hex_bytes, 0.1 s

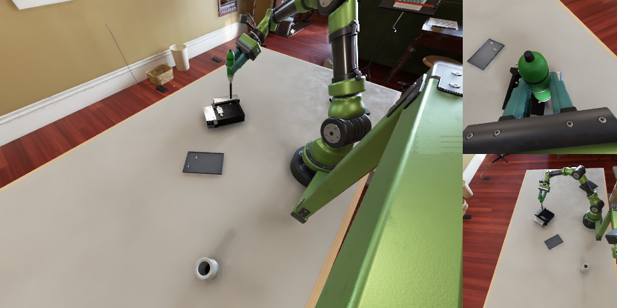R -1 331 688, -70 60 -39, -53 -6 85, 31. Camera 537, 0 81 59, 100 0 0

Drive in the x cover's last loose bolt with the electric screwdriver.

7F57FF807800800800FFF
